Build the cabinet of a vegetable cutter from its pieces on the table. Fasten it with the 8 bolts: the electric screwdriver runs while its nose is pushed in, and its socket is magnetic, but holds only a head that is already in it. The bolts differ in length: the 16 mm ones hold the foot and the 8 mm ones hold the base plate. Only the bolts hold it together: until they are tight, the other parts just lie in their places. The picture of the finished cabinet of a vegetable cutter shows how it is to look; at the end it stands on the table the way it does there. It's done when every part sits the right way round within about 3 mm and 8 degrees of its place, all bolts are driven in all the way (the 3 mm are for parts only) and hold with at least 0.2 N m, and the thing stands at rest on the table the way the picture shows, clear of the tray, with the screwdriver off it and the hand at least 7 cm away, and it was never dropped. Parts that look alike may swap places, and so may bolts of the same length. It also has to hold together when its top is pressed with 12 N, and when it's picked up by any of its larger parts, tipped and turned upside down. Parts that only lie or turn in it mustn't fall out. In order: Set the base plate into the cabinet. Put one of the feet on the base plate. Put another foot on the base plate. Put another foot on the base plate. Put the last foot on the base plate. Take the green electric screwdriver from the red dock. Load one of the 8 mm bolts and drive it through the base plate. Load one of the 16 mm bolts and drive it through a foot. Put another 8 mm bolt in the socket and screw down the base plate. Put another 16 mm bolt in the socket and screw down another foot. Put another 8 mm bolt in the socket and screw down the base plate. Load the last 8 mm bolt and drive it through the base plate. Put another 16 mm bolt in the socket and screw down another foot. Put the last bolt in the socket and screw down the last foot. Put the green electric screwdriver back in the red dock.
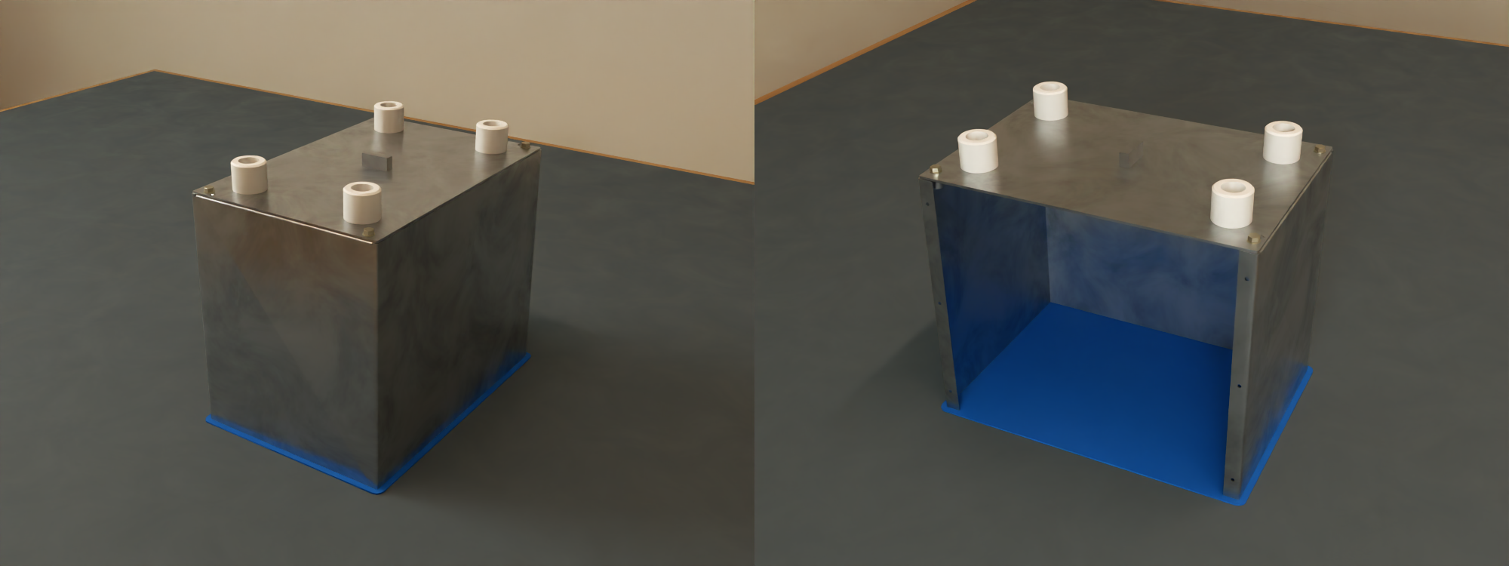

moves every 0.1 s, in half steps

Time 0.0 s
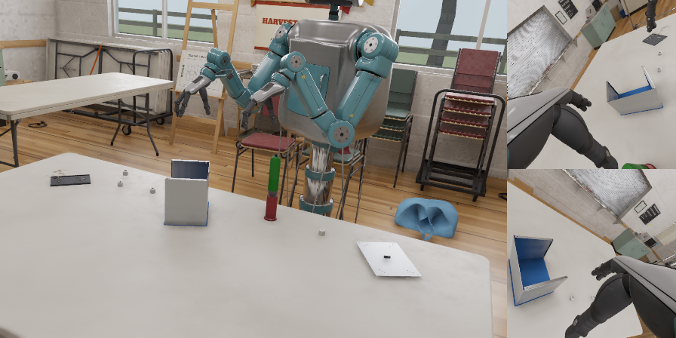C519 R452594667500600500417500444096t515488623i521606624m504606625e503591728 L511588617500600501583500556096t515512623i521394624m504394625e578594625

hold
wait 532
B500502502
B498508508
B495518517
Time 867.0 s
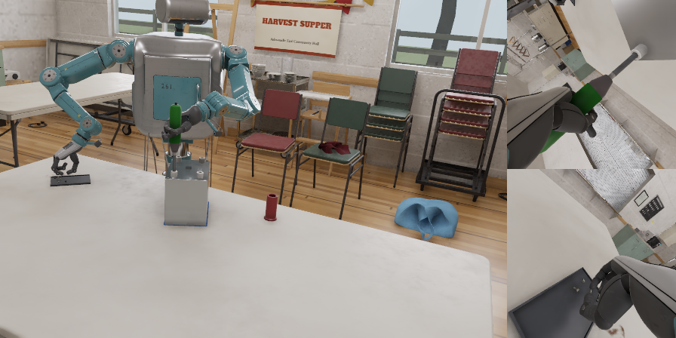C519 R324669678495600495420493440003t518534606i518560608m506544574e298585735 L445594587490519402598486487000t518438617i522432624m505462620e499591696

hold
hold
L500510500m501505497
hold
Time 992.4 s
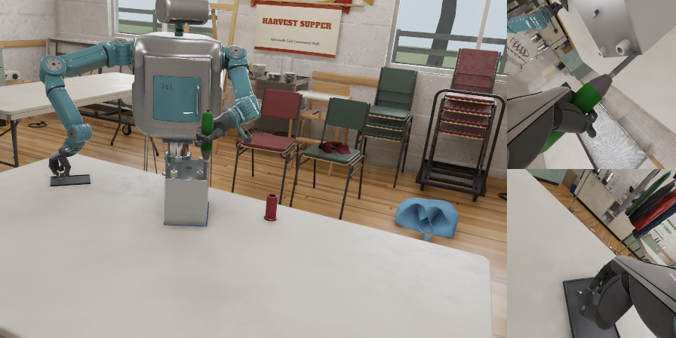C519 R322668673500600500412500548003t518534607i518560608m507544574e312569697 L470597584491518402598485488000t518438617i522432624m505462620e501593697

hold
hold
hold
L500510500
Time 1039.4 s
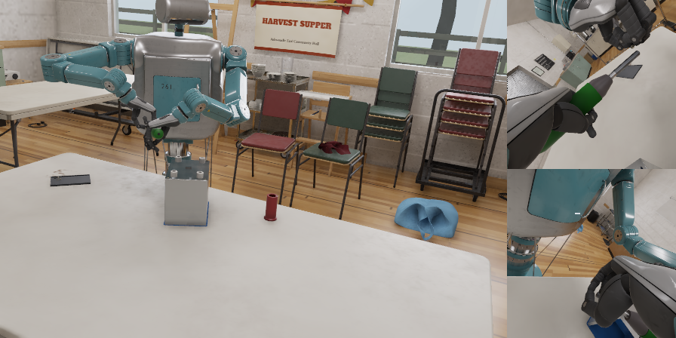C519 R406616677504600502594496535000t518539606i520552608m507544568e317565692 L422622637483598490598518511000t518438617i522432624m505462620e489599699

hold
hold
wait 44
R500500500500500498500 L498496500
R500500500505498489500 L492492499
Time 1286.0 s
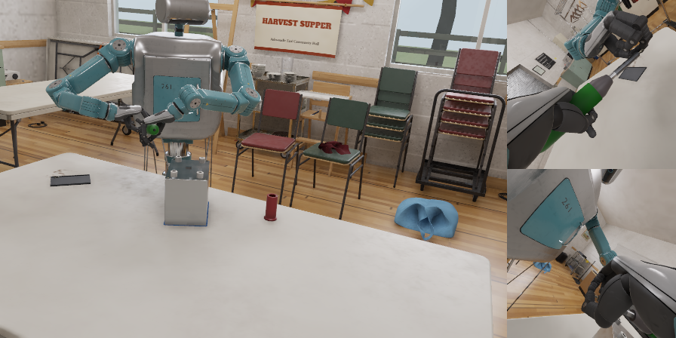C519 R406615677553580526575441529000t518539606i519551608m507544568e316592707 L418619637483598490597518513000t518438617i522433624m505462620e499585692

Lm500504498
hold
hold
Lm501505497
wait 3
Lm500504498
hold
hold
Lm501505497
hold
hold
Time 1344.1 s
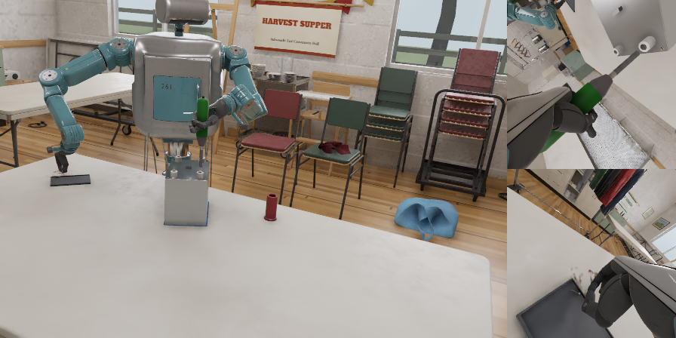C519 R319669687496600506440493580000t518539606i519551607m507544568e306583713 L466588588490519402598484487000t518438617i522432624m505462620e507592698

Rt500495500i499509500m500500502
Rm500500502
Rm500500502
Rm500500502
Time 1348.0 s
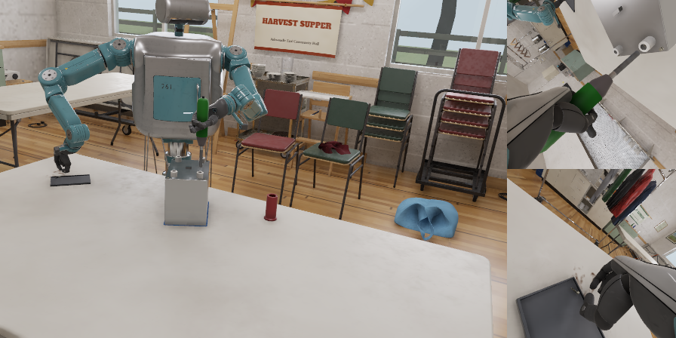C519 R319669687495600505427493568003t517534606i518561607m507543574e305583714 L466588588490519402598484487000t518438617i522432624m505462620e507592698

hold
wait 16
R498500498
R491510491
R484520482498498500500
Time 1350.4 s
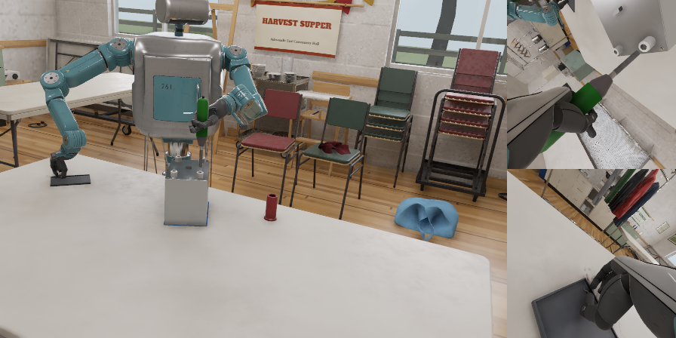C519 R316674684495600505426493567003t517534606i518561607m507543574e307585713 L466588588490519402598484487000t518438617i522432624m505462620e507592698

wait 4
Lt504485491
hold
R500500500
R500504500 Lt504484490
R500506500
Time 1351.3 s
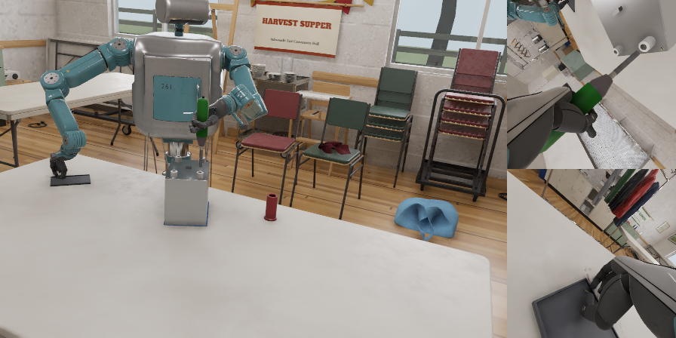C519 R316674684494600505426493567003t517534606i518561607m507543574e307586713 L466588588490519402598484487000t518438617i522432624m505462620e507592698

R500508500
R500500500
Ri500500501
Ri500500501
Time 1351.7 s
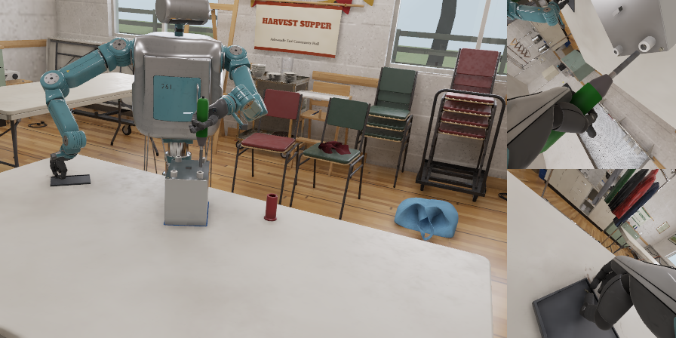C519 R316674684494600505426493567003t517534606i518561607m507543574e307586713 L466588588490519402598484487000t518438617i522432624m505462620e507592698

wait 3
Ri499499501
hold
Rt500504500i500495500
Ri501495500
R500502500500500498500i501495500
Rt500502500i501495500
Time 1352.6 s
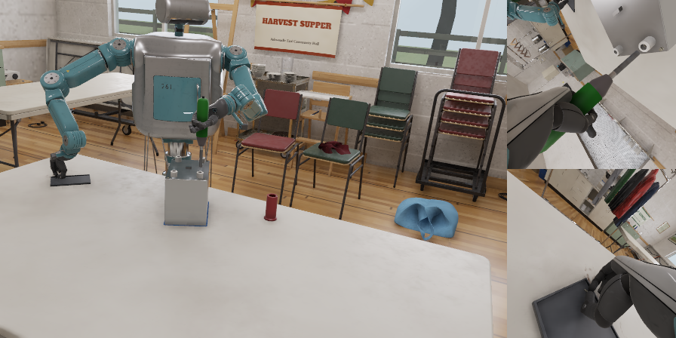C519 R316674684495600504426493567000t518537606i519555608m507543574e307586713 L466588588490519402598484487000t518438617i522432624m505462620e507592698

R500500502i500496500
Rt500502500
R500500500t500503500
R500502500t500501499i500498499
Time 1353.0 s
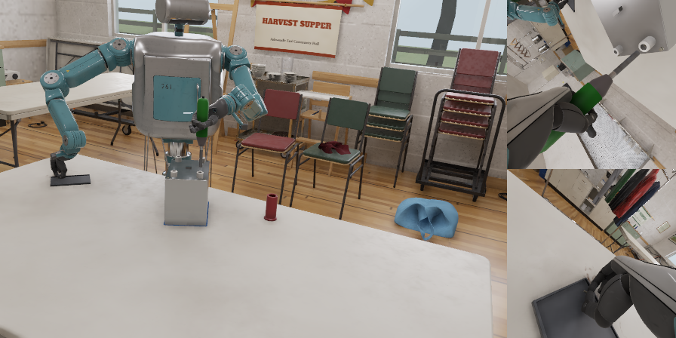C519 R316674684495600504426493567000t517539607i519552608m507543574e307586713 L466588588490519402598484487000t518438617i522432624m505462620e507592698

Rm500500498
Rt501501498i501497498m500500497
R500502500m500500497
Rt500502499m500500497
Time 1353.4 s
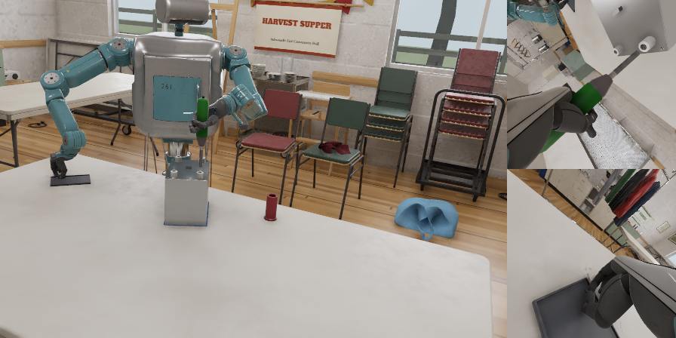C519 R316675684495600504426493567000t518538606i520551607m507543571e307586713 L466588588490519402598484487000t518438617i522432624m505462620e507592698

R500502500
Rm500500498
hold
hold
hold
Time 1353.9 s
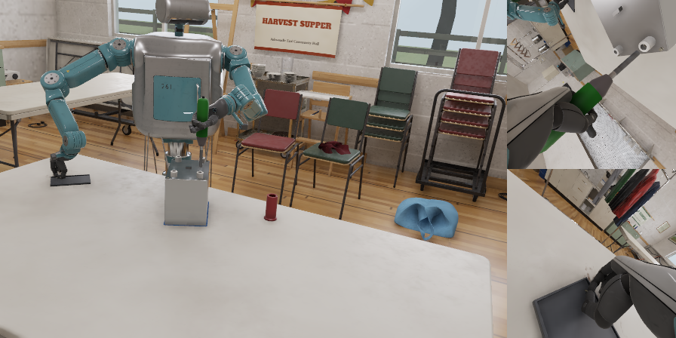C519 R316675684495600504426493567000t518538606i520551607m507544568e307586713 L466588588490519402598484487000t518438617i522432624m505462620e507592698

Ri500498500
hold
hold
Ri500498499
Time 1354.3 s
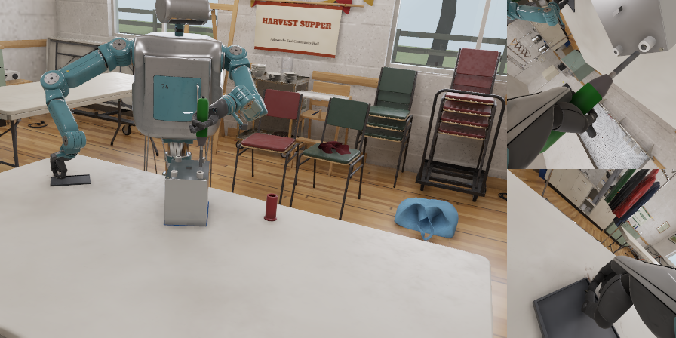C519 R316675684495600504426493567000t518538606i519551608m507543568e307586713 L466588588490519402598484487000t518438617i522432624m505462620e507592698

hold
hold
hold
hold
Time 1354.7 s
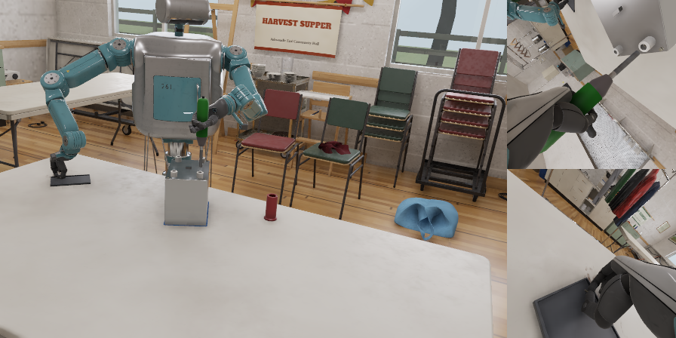C519 R316675684495600504426493567000t518538606i519551608m507543568e307586713 L466588588490519402598484487000t518438617i522432624m505462620e507592698

Re501512510
hold
hold
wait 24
Rt501502499
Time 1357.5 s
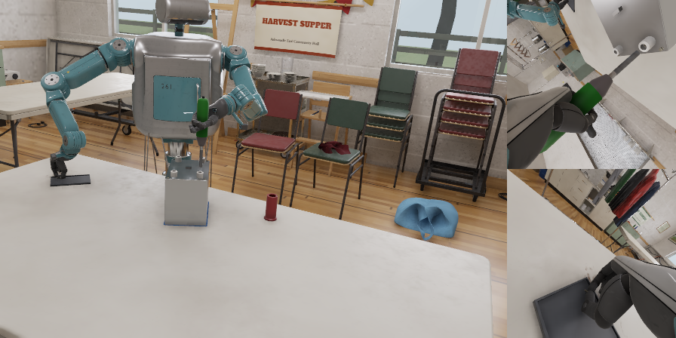C519 R316675684495600504426493567000t518538606i519551608m507543568e307587714 L466588588490519402598484487000t518438617i522432624m505462620e507592698

hold
hold
hold
hold
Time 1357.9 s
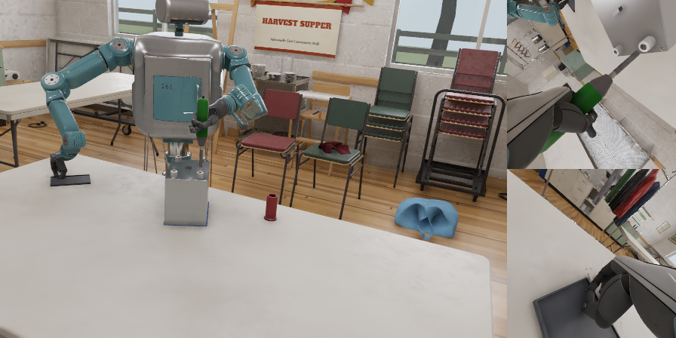C519 R316675684495600504426493567000t518538606i519551608m507543568e307587714 L466588588490519402598484487000t518438617i522432624m505462620e507592698

hold
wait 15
Rt500503499
hold
hold
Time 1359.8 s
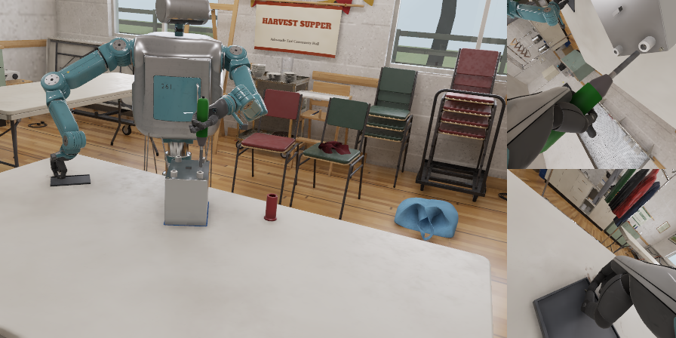C519 R316675684495600504426493567000t518538606i519551608m507543568e307587714 L466588588490519402598484487000t518438617i522432624m505462620e507592698

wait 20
Rt499503499
hold
hold
hold
hold
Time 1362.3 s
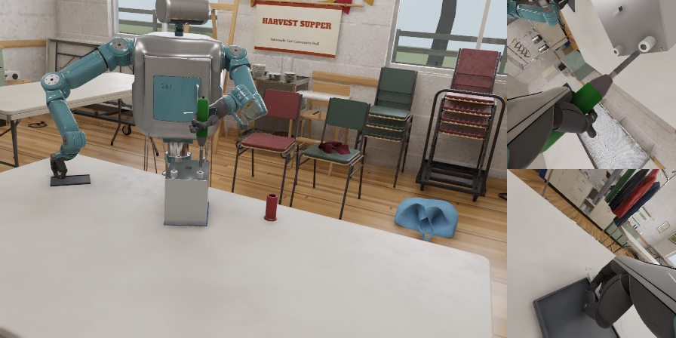C519 R316675684495600504426493567000t517538606i519551608m507543568e307587714 L466588588490519402598484487000t518438617i522432624m505462620e507592698

hold
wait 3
R500492502 L494500505506500501500
R504472502500504500500 L485502514514498502500
R516456498500512500500 L478504523521496504500
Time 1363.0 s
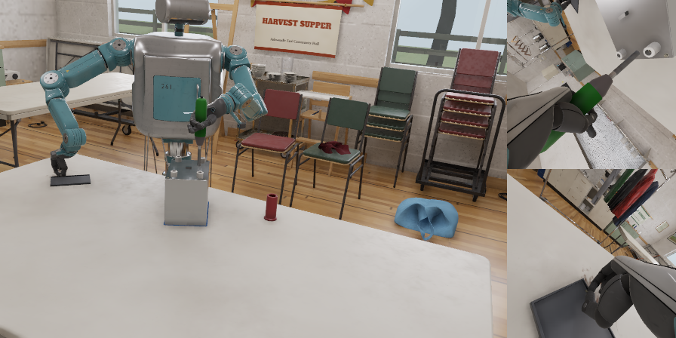C519 R317671684495600505428493569000t517538606i519551608m507543568e307586714 L464588590491525404598486487000t518438617i522432624m505462620e507592698

R534454496500524500500 L473504527525496505500
R550458496500532500500 L471504527529496507500
R558464496498536500500t501502498 L469498528529496507500
R556466496500536500500e513494476 L471496527529496507500
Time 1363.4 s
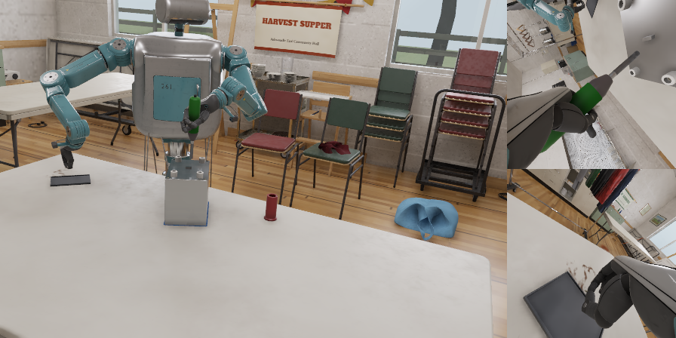C519 R327662683496600505446494584000t517538606i519551608m507543568e308585712 L458590596492543410599493488000t518438617i522432624m505462620e506591698

R556468496500536500500e513484468 L471492527529496507500
R556468496500538500500e511478469 L471488527529496507500
R558468496500538500500e511480473 L471486527529498507500
R556468496500538500500t500503499 L471486527529498507500
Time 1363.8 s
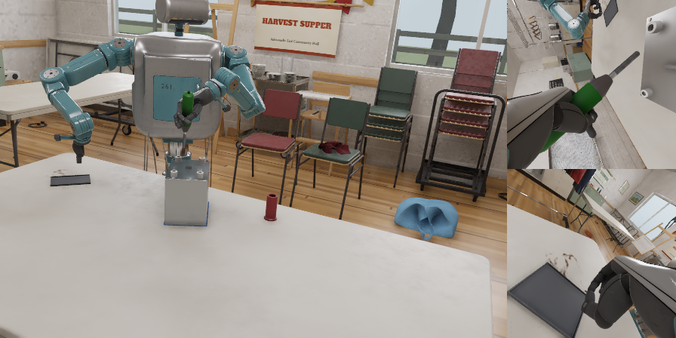C519 R339655682497600505470494595000t518538606i519551608m507543568e310581706 L452589602492560420599499490000t518438617i522432624m505462620e504589696

R556468496500536500500 L471488527529496507500
R556468496500536498500 L471490525529496507500
R556468496500538498500 L471490525529496507500e494476487
R554468496500538500500 L471496527529496507500
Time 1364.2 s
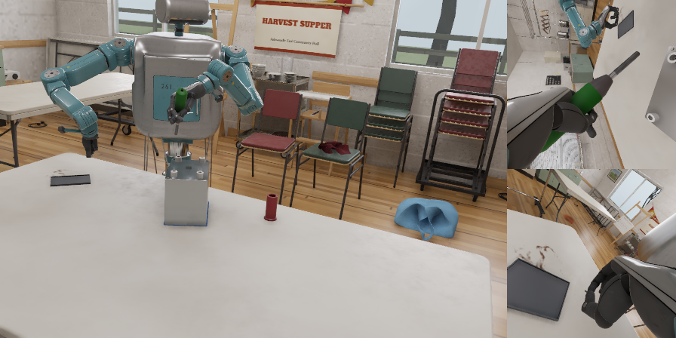C519 R350649681498600505494494600000t518538606i519551608m507543568e312581703 L446588608491573432600505493000t518438617i522432624m505462620e502585693

R556468496500536500500 L473500527529496507500
R558468498500536498500 L471506525529496507500
R556468498500538498500 L471512525529496507500
R556468496500538500500 L469518528529498507500
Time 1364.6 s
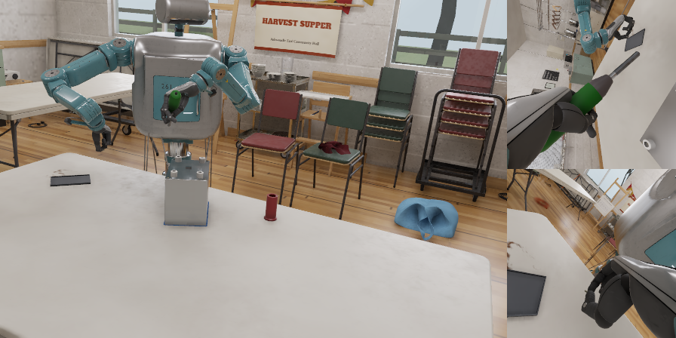C519 R364641681500600505525495597000t518538606i519551608m507543568e313581702 L440591615489586450599511498000t518438617i522432624m505462620e498583691

R556468496500536500500 L471526527529498507500
R558468498498536500500 L473534525529496507500
R556468498498538498500 L473542525529496507500
R556466496500538498500 L471548525527496507500
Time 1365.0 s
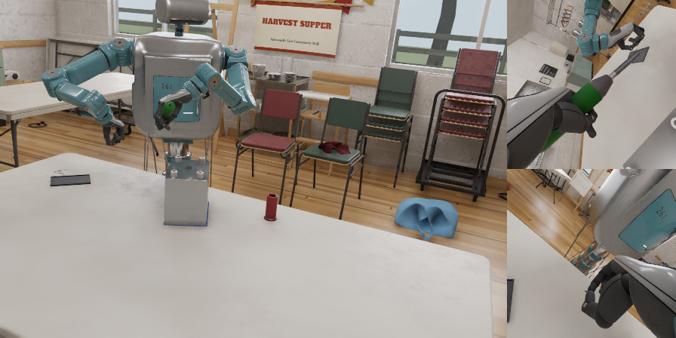C519 R376634680501600504550496586000t517538606i519551608m507543568e314581701 L433599621486594468599516503000t518438617i522432624m505462620e494585691

R556466498500536498500 L473554525527496507500
R558468498500536500500 L475560525527496505500
R558470496500538500500 L474562523525496505500
R556468496498538500500 L476560523521498506500
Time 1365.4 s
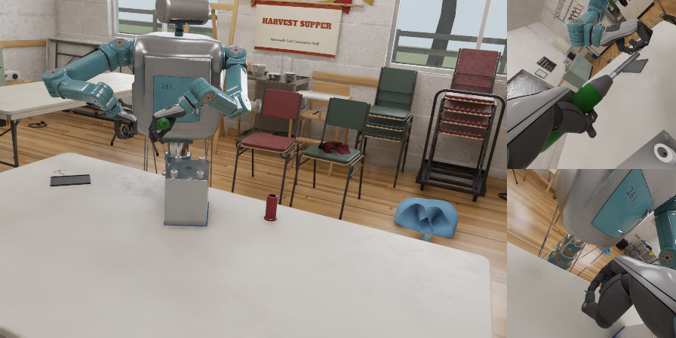C519 R387628679502600504569496572000t517538606i519551608m507543568e316580699 L428611626483597484598518509000t518438617i522432624m505462620e490589693

R556468498498536498500e503490492 L477550527517498504500
R556466498500536498500 L481536532512498503500
R556466498500538498500 L484522536
R554468496498536500500 L488512534e514524519
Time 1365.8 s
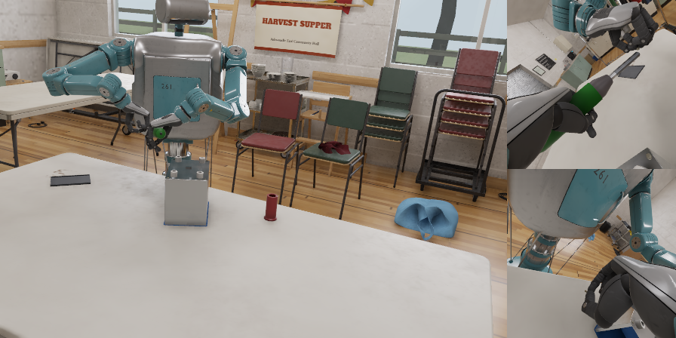C519 R400620678503600502588496547000t517538606i519551608m507543568e317579697 L424620634481598492597519512000t518438617i521432624m505462620e489595697

R548472497500532500500 L490506533
R538480498500524498500 L493502527
R518490500500512498500
L498498504
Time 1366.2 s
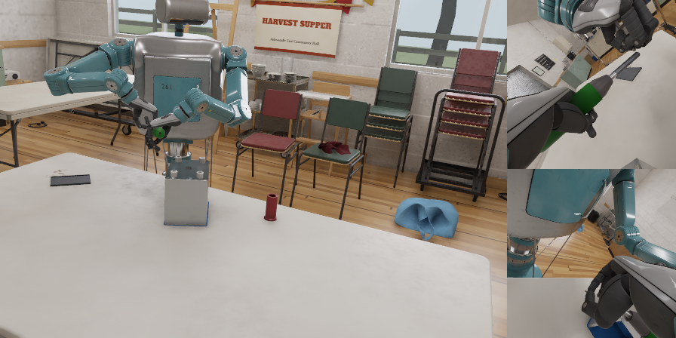C519 R407617678503600502594496535000t517539606i519551608m507543568e319578694 L422621638482598492597519512000t518438617i521432624m505462620e491599699

hold
R500500500
hold
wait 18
Rt501502499
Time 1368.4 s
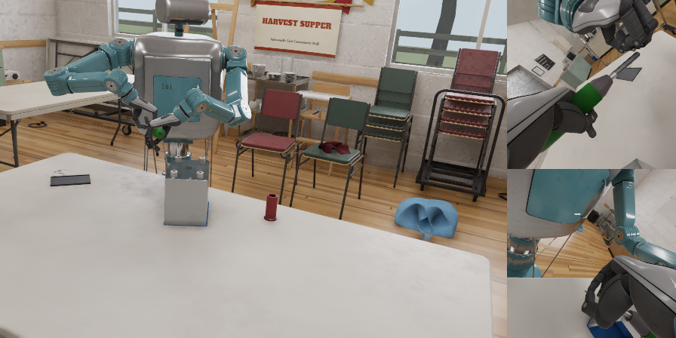C519 R407617678504600502594496535000t518539606i519551608m507543568e319578694 L422621638482598492597519511000t518438617i521432624m505462620e491599699

hold
hold
hold
Rt500502499
hold
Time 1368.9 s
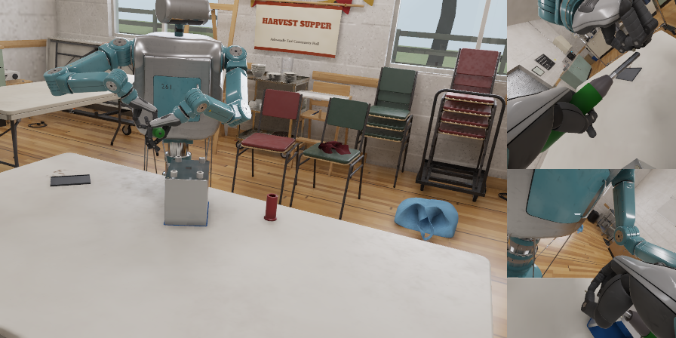C519 R407617678504600502594496535000t518538606i519551608m507543568e319578694 L422621638482598492597519511000t518438617i521432624m505462620e491599699

hold
hold
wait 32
R500500500498498500500 L492494497
R500500500498494502500 L485492494
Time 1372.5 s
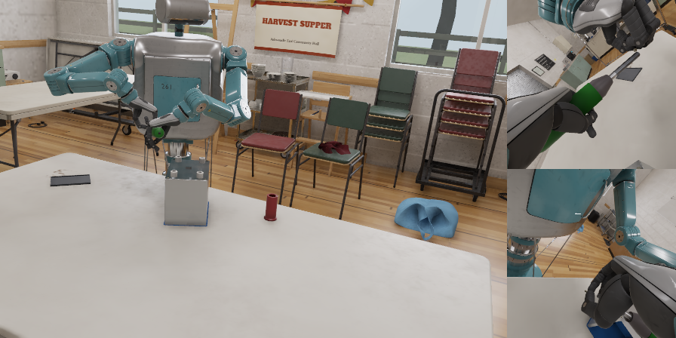C519 R407617677503600501593496536000t518538606i519551608m507543568e319578694 L421621638481598492597519511000t518438617i521432624m505462620e490598699

R498500500498492502500 L483490496
R500500500498494500500 L486492500
R500500502498496500500 L492494499
R500496502
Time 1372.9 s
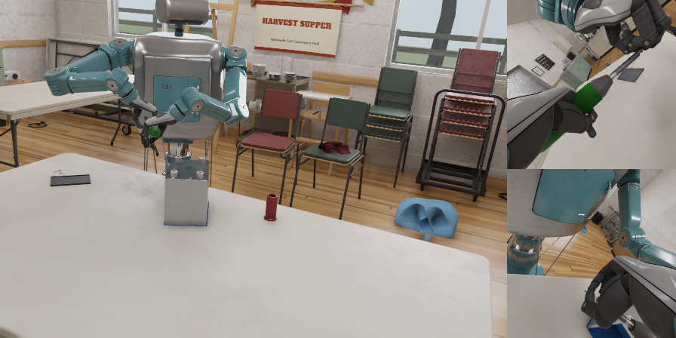C519 R406617677502600500592498540000t518538606i519551608m507543568e320578694 L419620637482598492597519511000t518438617i521432624m505462620e488597698

hold
hold
R500500500
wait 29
Lt505483490
hold
hold
Lt505483489
Lm500504498
hold
hold
hold
Lm501505497
hold
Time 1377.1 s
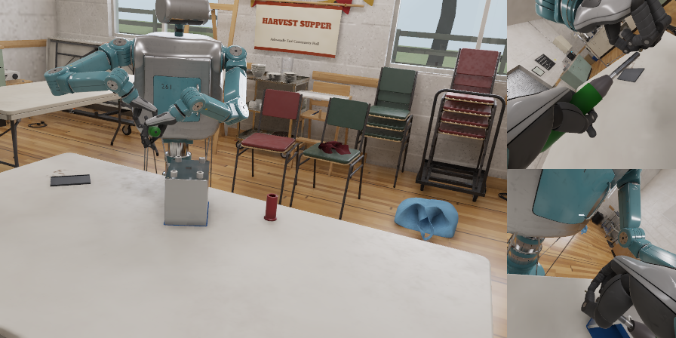C519 R406616677502600500592498540000t518538606i519551608m507543568e320578693 L419620637482598492597519511000t518438617i521432624m505462620e488597698

hold
Lm500503499
Lm500502499
Lt505484490m500503498
Lm501505496
